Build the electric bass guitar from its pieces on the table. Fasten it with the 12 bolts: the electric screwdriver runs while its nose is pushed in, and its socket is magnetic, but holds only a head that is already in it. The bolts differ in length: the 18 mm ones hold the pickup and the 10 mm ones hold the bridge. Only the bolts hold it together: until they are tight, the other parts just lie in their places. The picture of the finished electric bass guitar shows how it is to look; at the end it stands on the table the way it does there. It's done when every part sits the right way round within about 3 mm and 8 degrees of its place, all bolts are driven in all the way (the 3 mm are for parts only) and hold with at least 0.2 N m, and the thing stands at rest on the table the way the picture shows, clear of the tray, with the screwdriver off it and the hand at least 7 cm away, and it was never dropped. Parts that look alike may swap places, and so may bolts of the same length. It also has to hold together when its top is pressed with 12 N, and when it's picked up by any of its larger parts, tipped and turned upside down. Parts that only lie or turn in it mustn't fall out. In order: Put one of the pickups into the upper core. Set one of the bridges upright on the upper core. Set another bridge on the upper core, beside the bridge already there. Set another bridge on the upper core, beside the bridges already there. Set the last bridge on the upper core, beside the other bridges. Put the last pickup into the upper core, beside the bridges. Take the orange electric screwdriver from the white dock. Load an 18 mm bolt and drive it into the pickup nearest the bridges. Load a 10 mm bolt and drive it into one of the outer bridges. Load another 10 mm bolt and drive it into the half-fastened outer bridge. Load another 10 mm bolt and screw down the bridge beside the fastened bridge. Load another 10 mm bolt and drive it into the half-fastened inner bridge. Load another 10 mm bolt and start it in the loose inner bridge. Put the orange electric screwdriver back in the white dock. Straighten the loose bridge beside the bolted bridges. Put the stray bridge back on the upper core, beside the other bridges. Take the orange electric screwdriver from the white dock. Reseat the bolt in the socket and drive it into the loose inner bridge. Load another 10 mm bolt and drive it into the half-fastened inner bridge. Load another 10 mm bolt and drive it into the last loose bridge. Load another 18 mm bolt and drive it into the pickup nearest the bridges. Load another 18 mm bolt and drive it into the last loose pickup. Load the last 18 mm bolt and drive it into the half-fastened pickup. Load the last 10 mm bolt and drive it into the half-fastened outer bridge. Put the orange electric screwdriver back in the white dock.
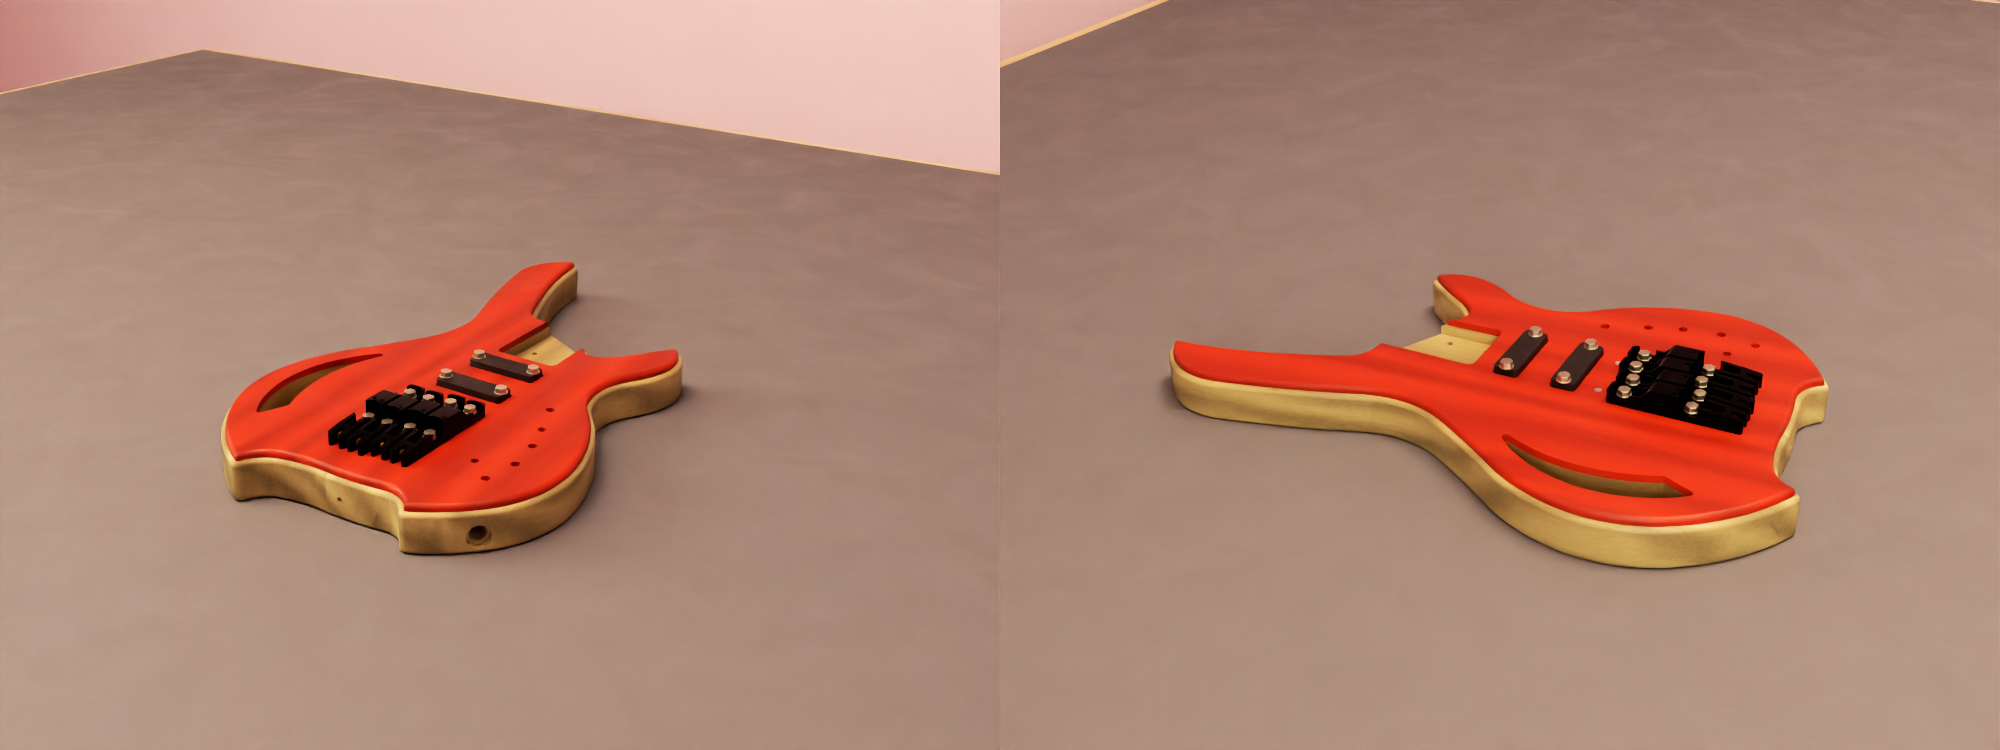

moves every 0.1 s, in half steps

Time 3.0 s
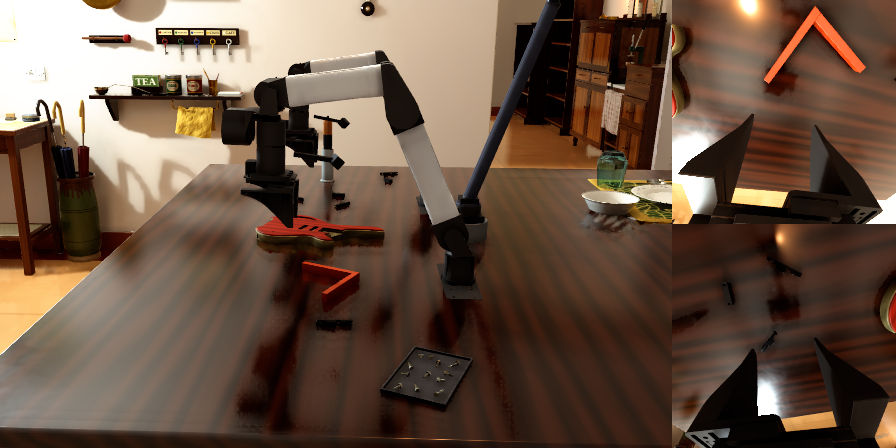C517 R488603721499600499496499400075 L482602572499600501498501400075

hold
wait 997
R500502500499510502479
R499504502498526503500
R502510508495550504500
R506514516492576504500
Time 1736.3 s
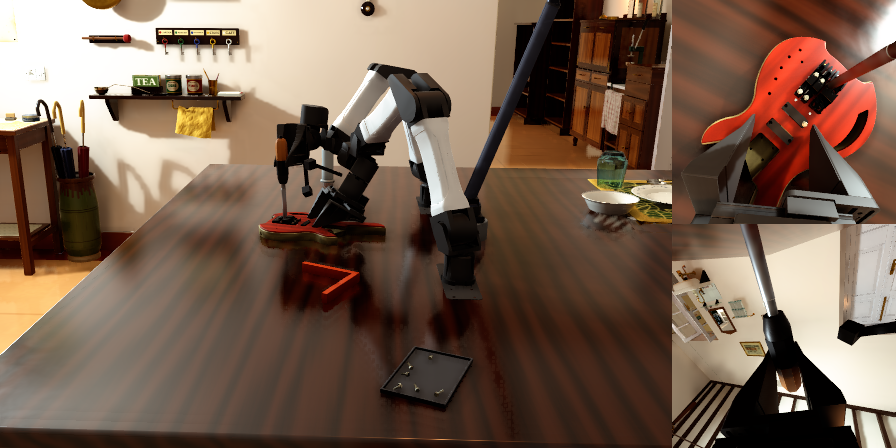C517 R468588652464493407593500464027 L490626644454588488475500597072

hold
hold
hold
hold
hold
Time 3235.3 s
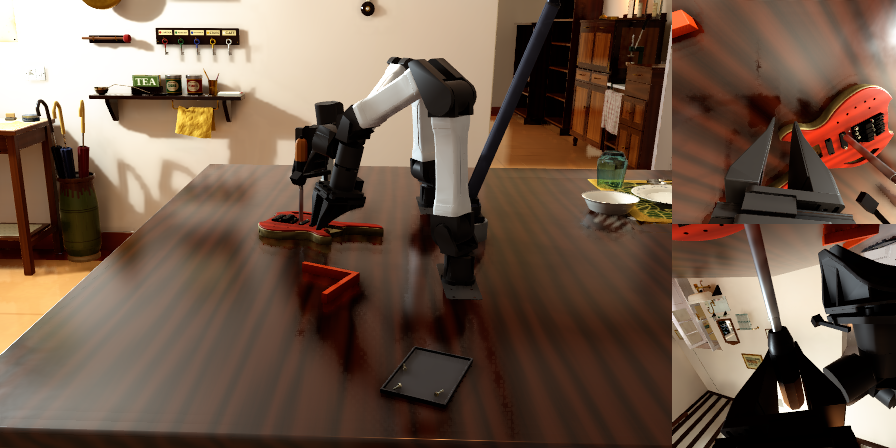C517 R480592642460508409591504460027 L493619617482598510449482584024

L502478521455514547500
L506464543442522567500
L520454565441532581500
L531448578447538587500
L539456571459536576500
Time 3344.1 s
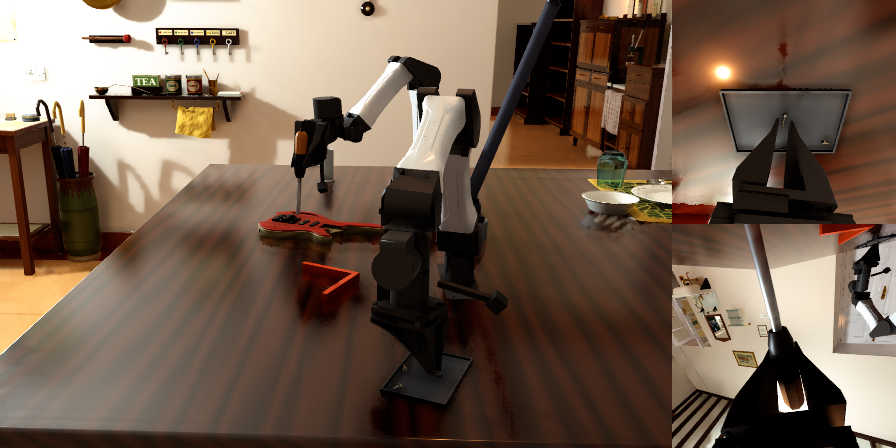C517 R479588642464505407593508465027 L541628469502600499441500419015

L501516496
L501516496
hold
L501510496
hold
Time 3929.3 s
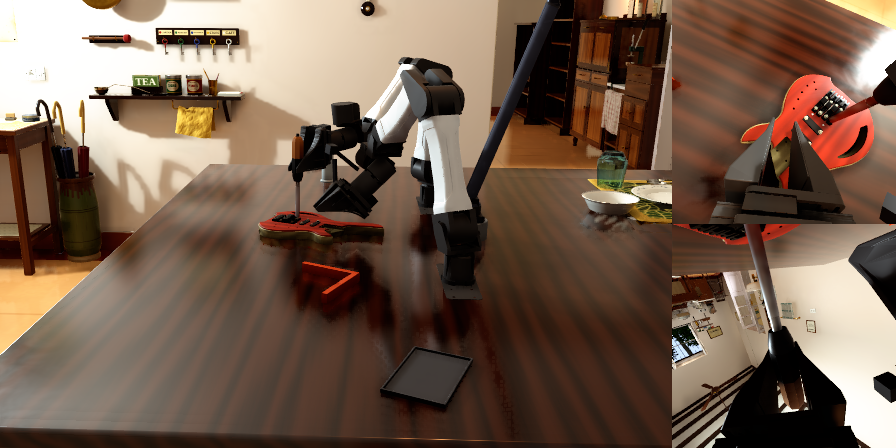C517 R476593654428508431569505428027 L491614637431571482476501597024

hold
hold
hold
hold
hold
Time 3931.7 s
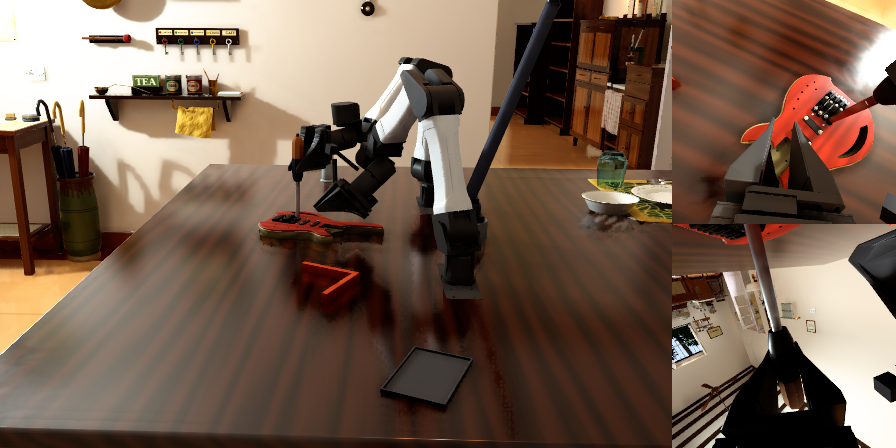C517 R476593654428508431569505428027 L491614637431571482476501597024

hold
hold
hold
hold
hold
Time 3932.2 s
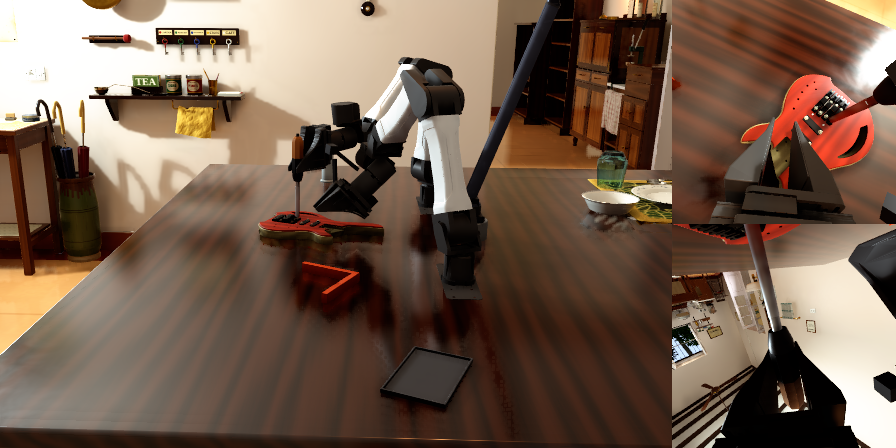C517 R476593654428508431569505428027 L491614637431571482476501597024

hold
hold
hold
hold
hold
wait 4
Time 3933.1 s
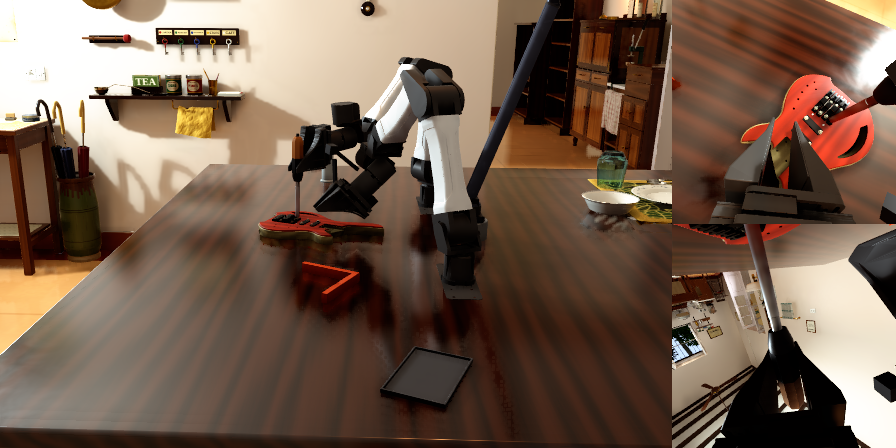C517 R476593654428508431569505428027 L491614637431571482476501597024

hold
hold
hold
hold
hold
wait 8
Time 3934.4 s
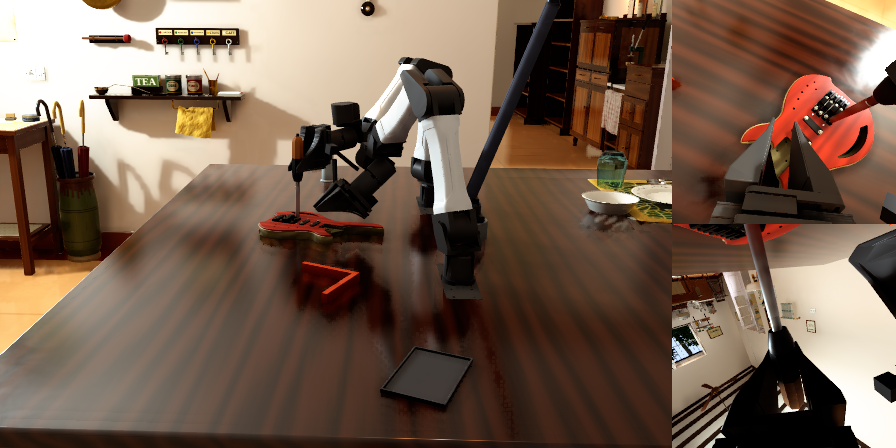C517 R476593654428508431569505428027 L491614637431571482476501597024

hold
L501502491501500496500
L513508470504496481500
L528510442510490461500
L543510410519482438500
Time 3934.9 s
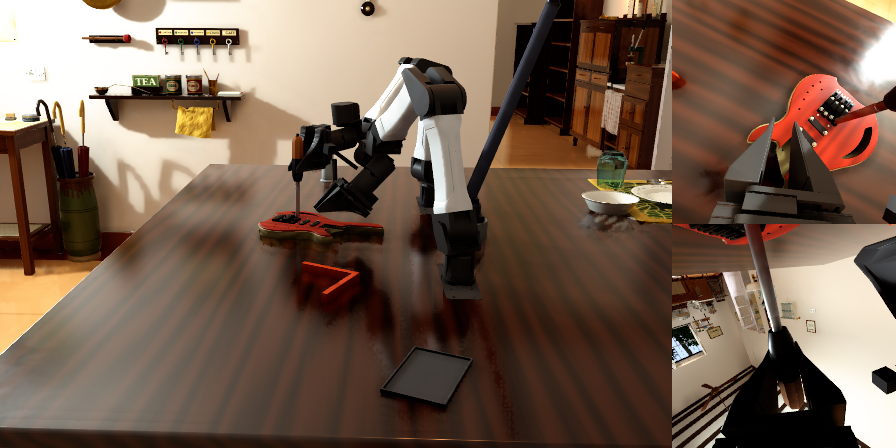C517 R476593654428508431569505428027 L492614633437575483474500597024

L552508397527474419500
L552502407533466403500
L536492437537462397500
L505482475539460401500
L482480497536464416500
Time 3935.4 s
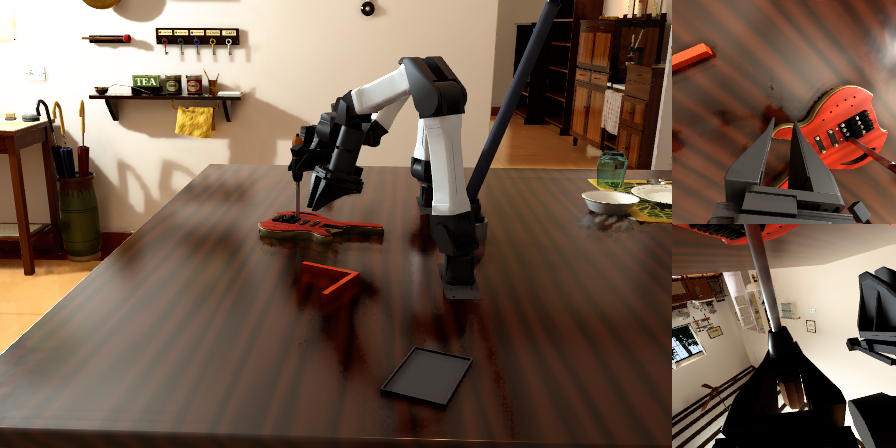C517 R476593654428508431569505428027 L489609620479598494451495587024

L469488510529472437500
L477494508
L495500504509492472500
hold
hold
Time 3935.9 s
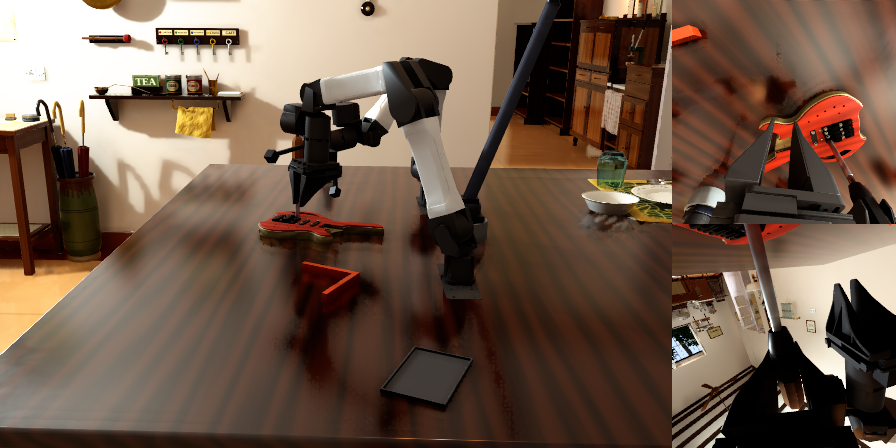C517 R476593654428508431569505428027 L483607622500600504441497581024

hold
hold
L504502501499502497500
hold
hold
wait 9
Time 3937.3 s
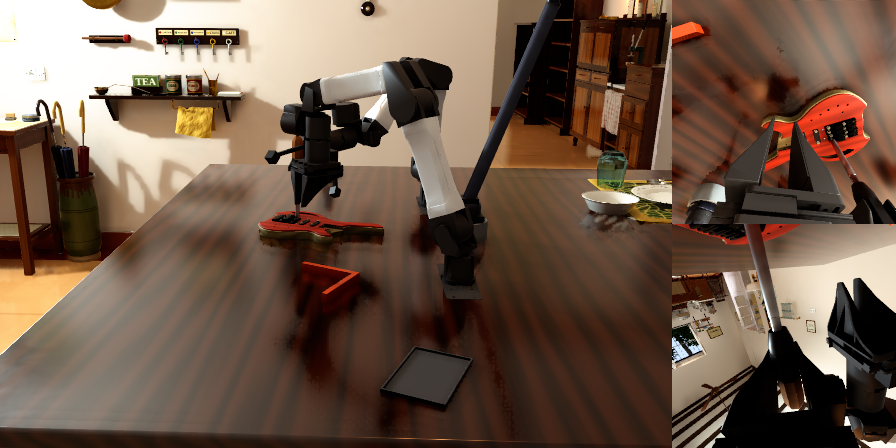C517 R476593654428508431569505428027 L484607621501600503441498581024

hold
hold
hold
hold
hold
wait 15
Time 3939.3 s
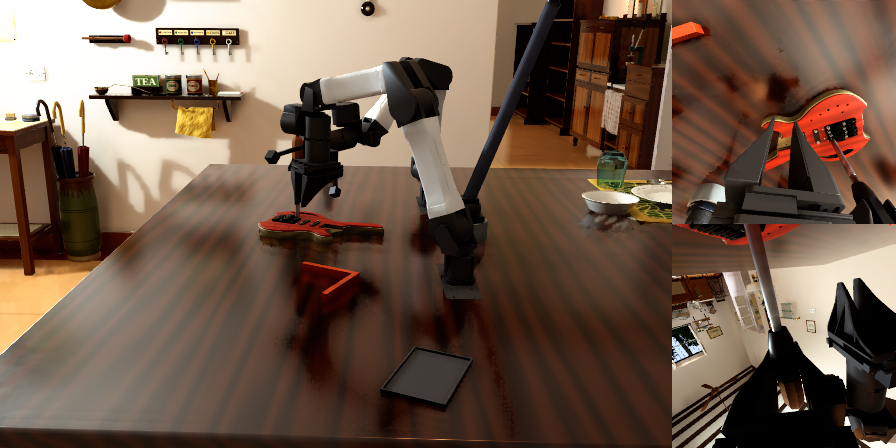C517 R476593654428508431569505428027 L484607622501600503441498581024

hold
hold
hold
hold
hold
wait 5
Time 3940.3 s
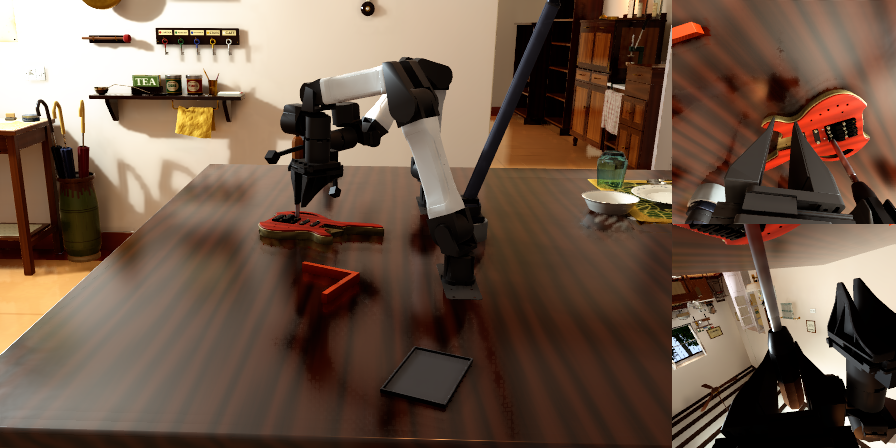C517 R476593654428508431569505428027 L484607622501600503441498581024

hold
hold
hold
hold
hold
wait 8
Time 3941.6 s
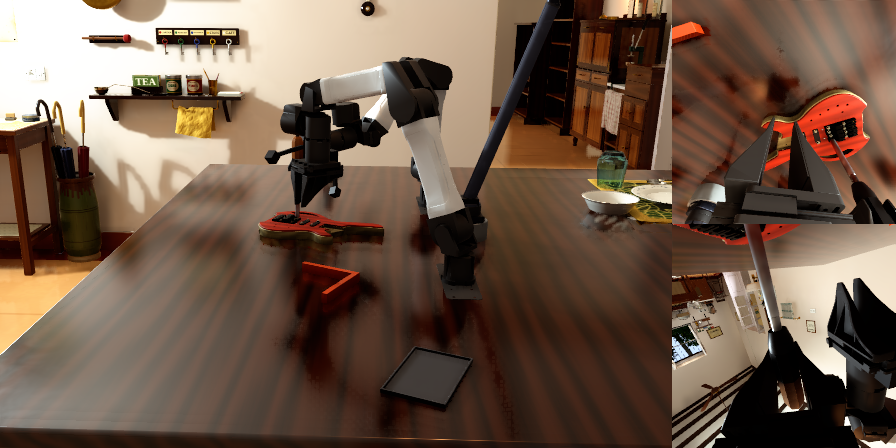C517 R476593654428508431569505428027 L484607622501600503441498581024

hold
hold
hold
hold
hold
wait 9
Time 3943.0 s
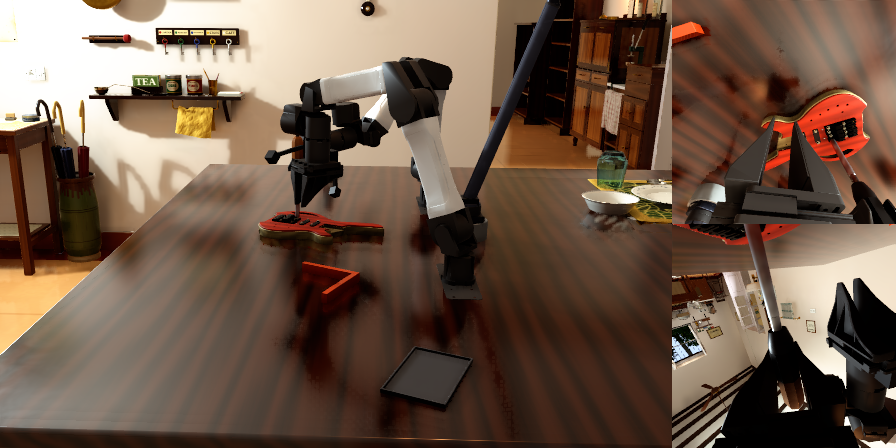C517 R476593654428508431569505428027 L484607622501600503441498581024

hold
hold
hold
hold
hold
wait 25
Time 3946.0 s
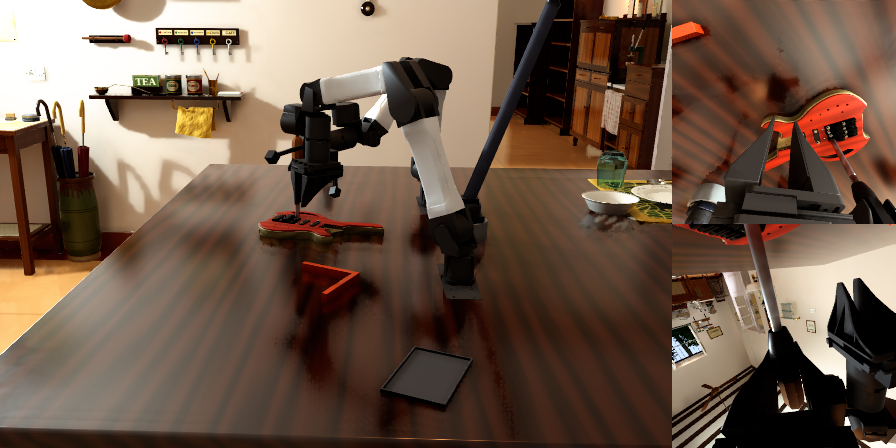C517 R476593654428508431569504428027 L484607622501600503441498581024

hold
hold
hold
hold
hold
hold
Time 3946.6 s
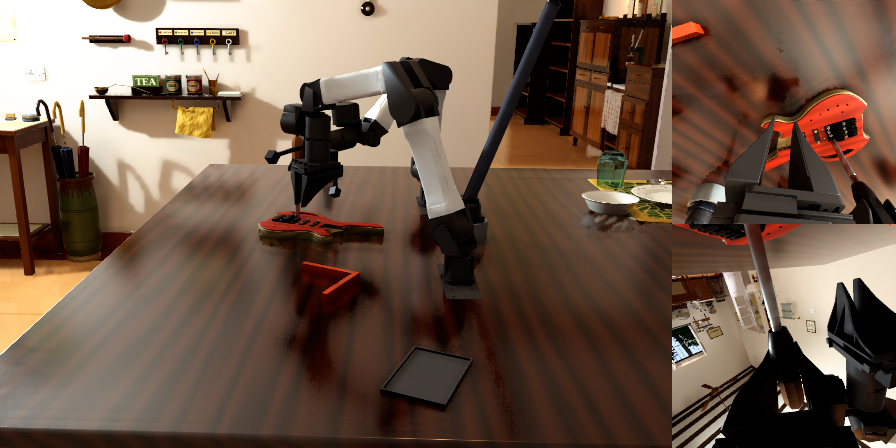C517 R476593654428508431569504428027 L484607622501600503441498581024

hold
hold
hold
hold
hold
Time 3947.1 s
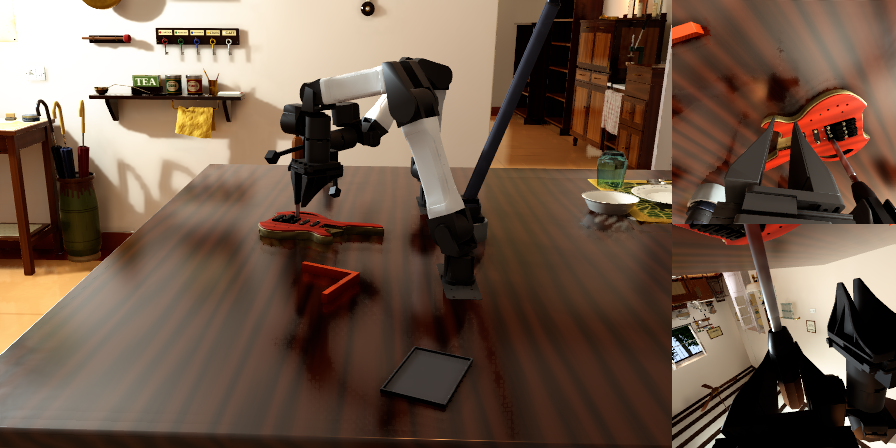C517 R475593654428508431569504428027 L484607622501600503441498581024

hold
R495474497
hold
R497472498
hold
R498472499
hold
R499474497
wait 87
L501496498497502505500
L495480497490506525500
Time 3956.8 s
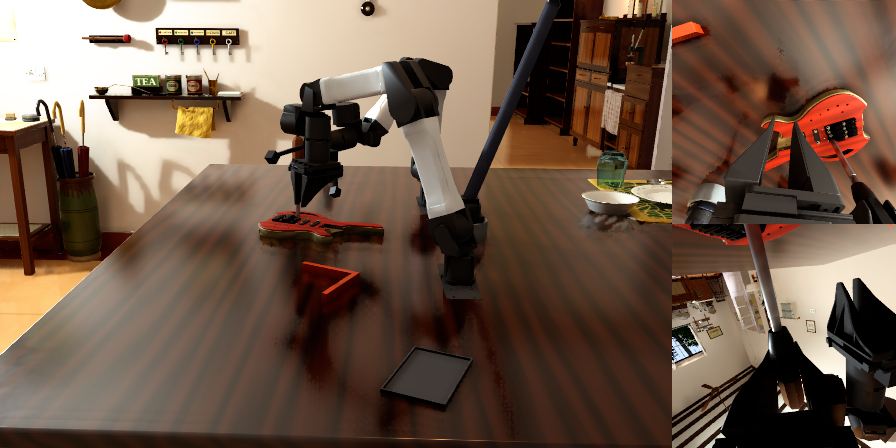C517 R476593654428508431569504428027 L484607622501600503441498581024

L493462495483510549500
L501444498475518578500
L504444508470524596500
L503462531467526604500
L494488554465528603500
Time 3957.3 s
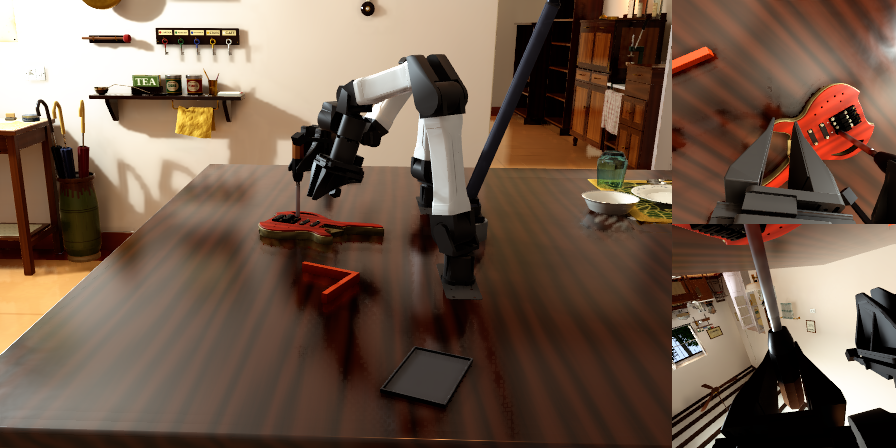C517 R476593654428508431569504428027 L491603622468595492457493590024

L489518580466528591500
L488536584470526574500
L490546574474520552500
L494538551482514534500
L494520530
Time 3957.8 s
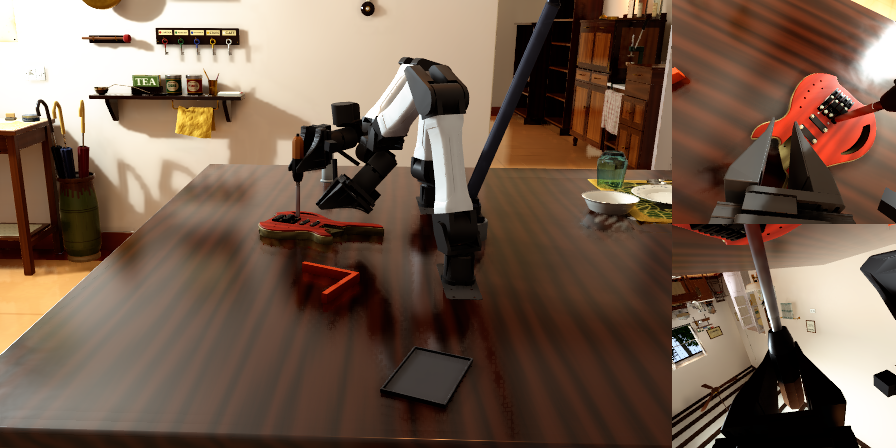C517 R476593654428508431569504428027 L493613635435574483476501597024

hold
hold
hold
hold
L496498502
hold
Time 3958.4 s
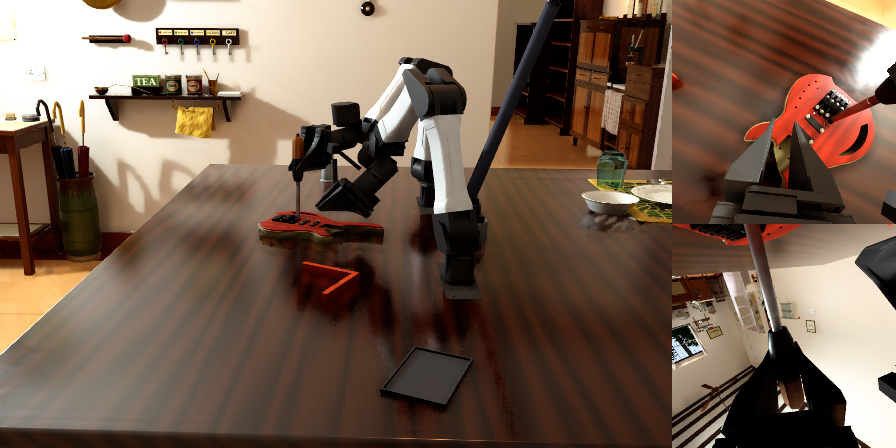C517 R476593654428508431569504428027 L493614636431571483476501597024

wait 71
R498482496495498507500
R499494497498500503500
R503512499499500497500
R508532503503500492500
R511552505506500485500
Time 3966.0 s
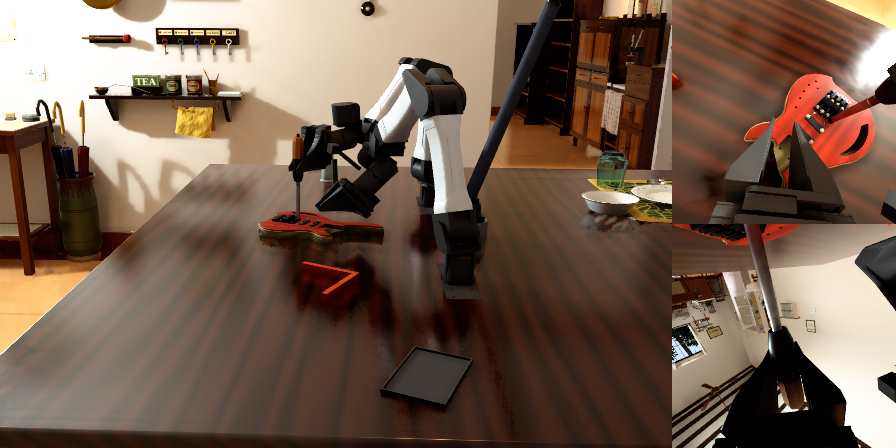C517 R476593654428508431569504428027 L493614637431571483476501597024

R515568506510500478500
R519576508511500474500
R520580509513500470500
R520578509
R520578509
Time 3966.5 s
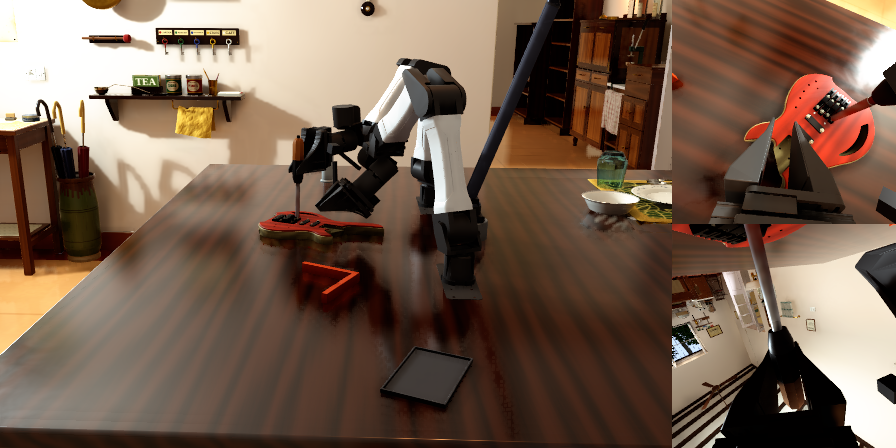C517 R476595654428508431570504428027 L493614637431571483476501597024

hold
R520578509
hold
R519574511514500473500
R516560509512500476500
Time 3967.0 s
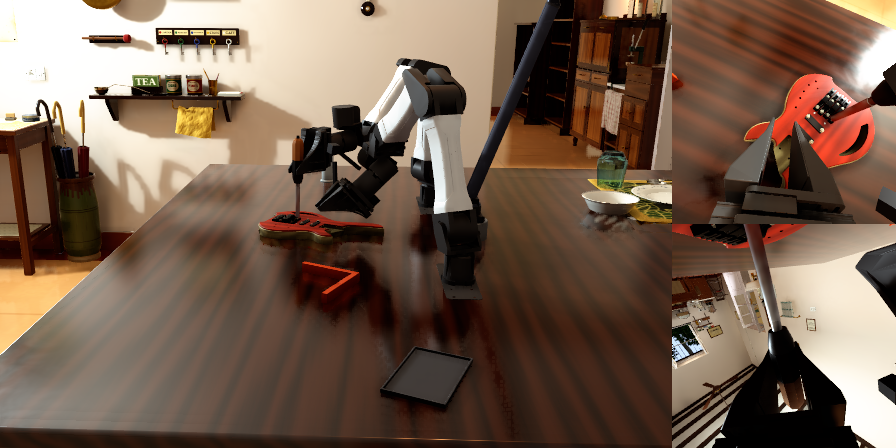C517 R476595654428508431570503428027 L493614637431571483476501597024

R513542506511500481500
R506516502507500490500
R500494500502500497500
R497482498501500503500
R495476497498500506500
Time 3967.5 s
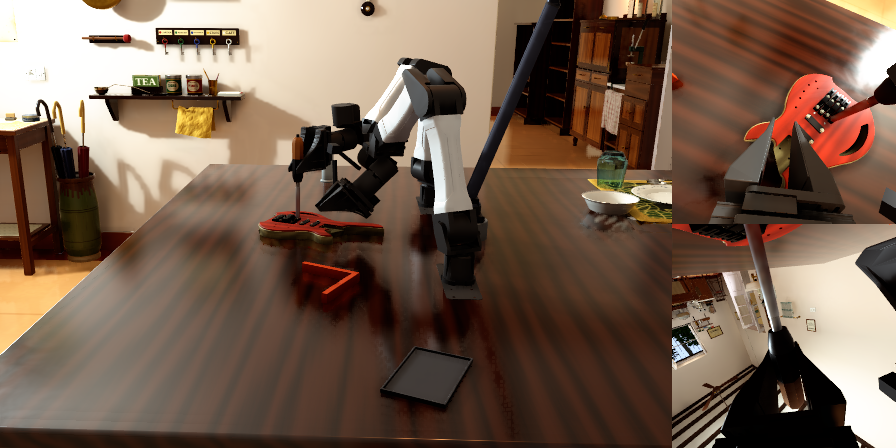C517 R476594654428508431570504428027 L493614637431571483476501597024

R495476497
hold
hold
hold
hold
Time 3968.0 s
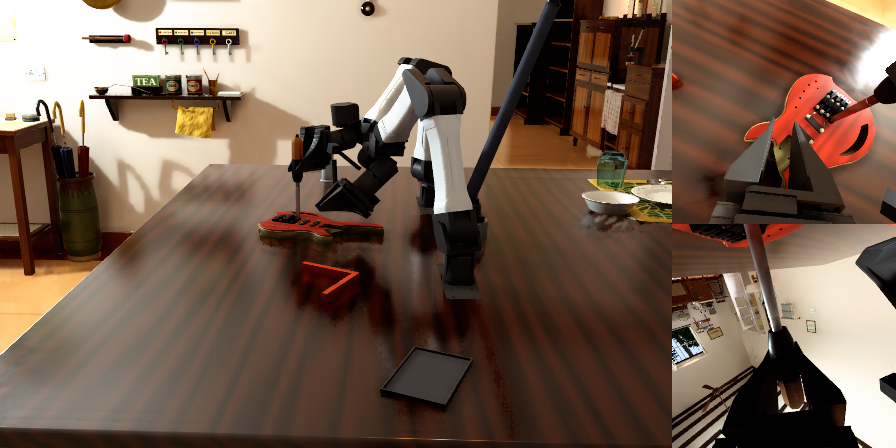C517 R476593654428508431570504428027 L493614637431571483476501597024

hold
hold
hold
hold
hold
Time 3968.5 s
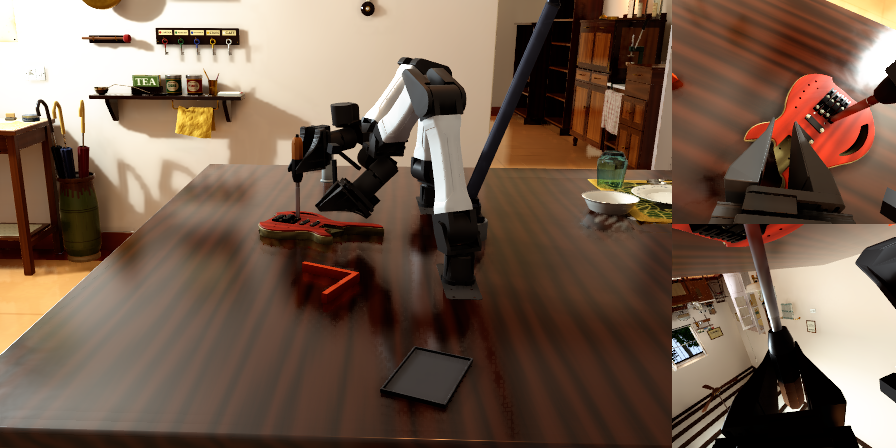C517 R476593654428508431570504428027 L493614637431571483476501597024

hold
hold
hold
hold
hold
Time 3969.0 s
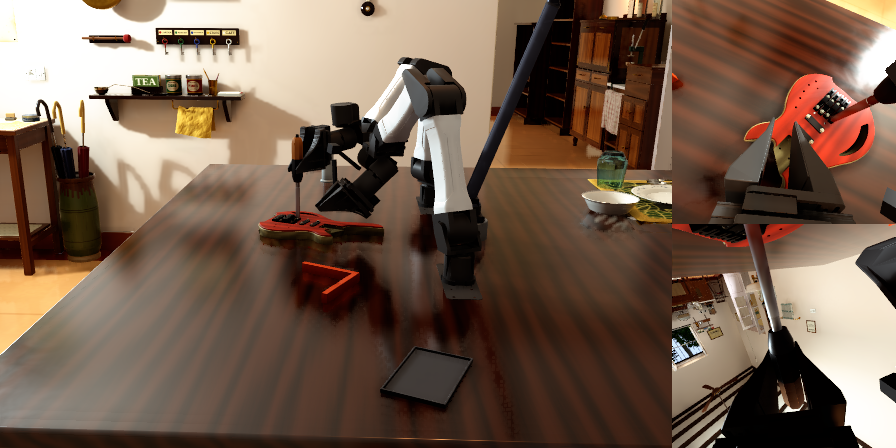C517 R476593654428508431570504428027 L493614637431571483476501597024

hold
hold
hold
hold
hold
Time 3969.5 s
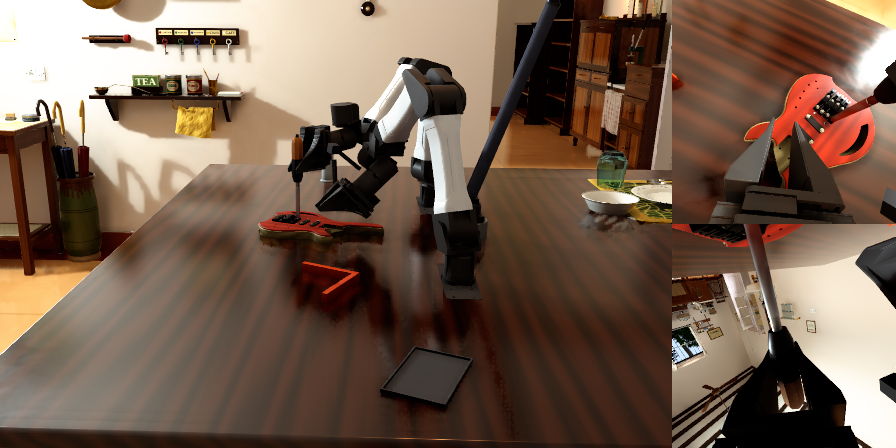C517 R476593654428508431570504428027 L493614637431571483476501597024

hold
hold
hold
hold
hold
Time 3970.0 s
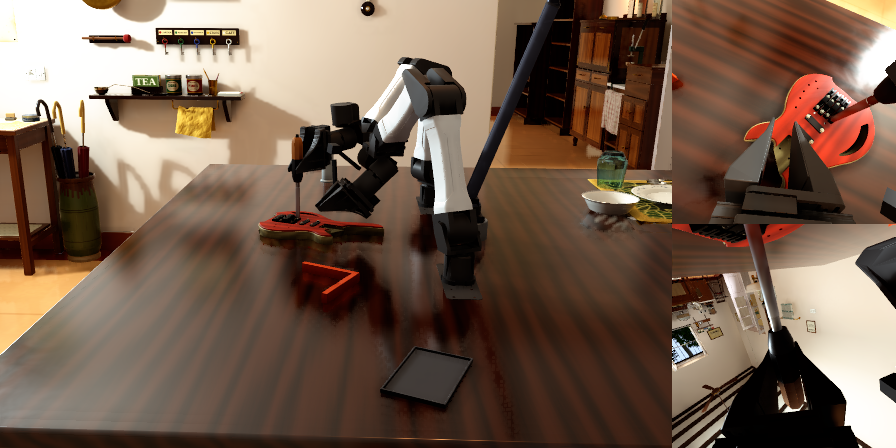C517 R476593654428508431570504428027 L493614637431571483476501597024

hold
hold
hold
hold
hold
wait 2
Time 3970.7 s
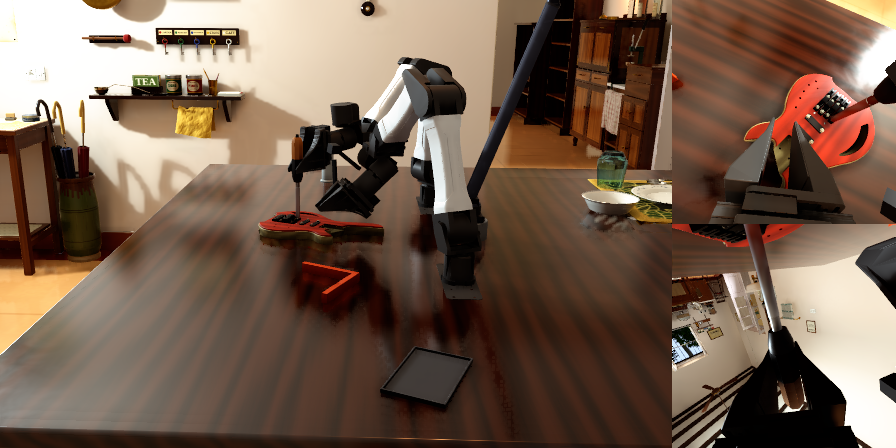C517 R476593654428508431570504428027 L493614637431571483476501597024

hold
hold
hold
hold
hold
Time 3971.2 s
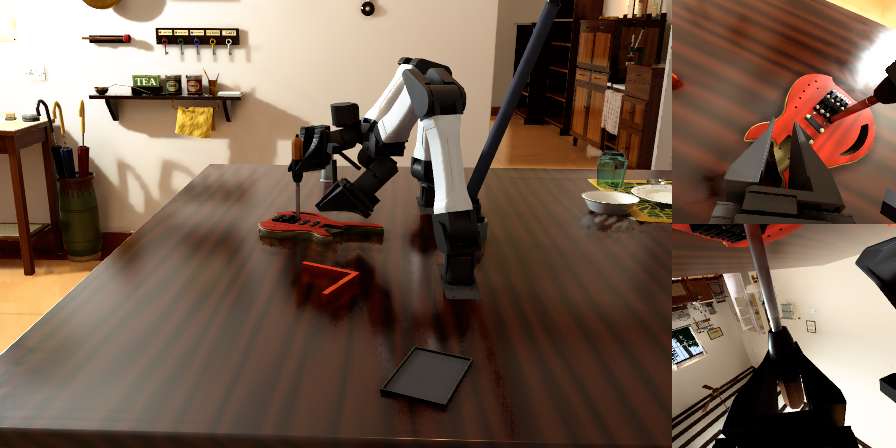C517 R476593654428508431570504428027 L493614637431571483476501597024

hold
hold
hold
hold
hold
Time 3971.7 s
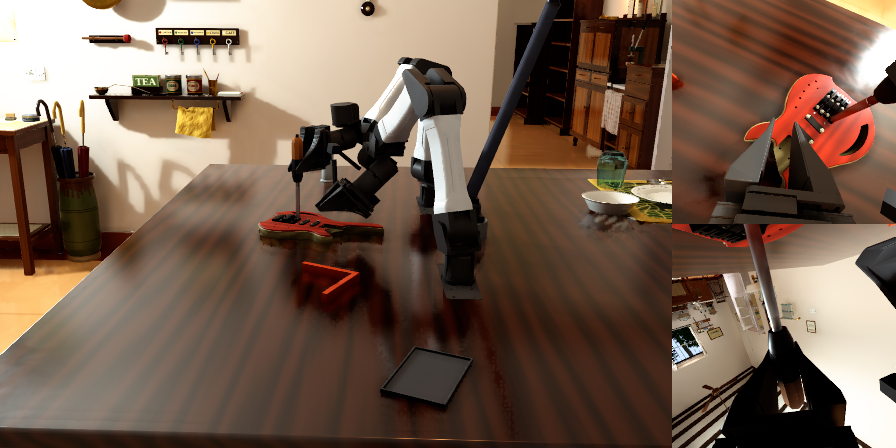C517 R476593654428508431570504428027 L493614637431571483476501597024

hold
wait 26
L500498493501500496500
L507496476503496482500
L517488454508490464500
L532478425515484443500
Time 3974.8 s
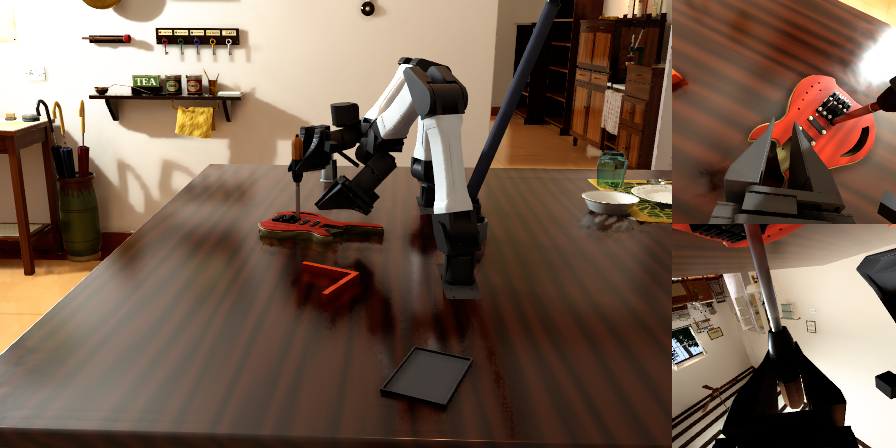C517 R476593654428508431570504428027 L492612633436575483474500597024

L543472413525476422500
L546472415532472408500
L534484436536466399500
L511502464539464398500
L487516486535466410500
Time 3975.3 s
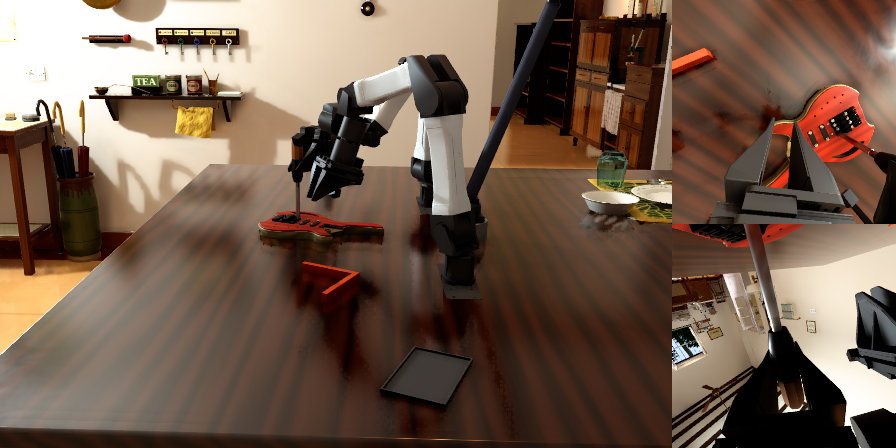C517 R476593654428508431570504428027 L489604621477597494452494588024

L474528499528472432500
L475528505519482455500
L491520503511490471500
L503512502
L509506501
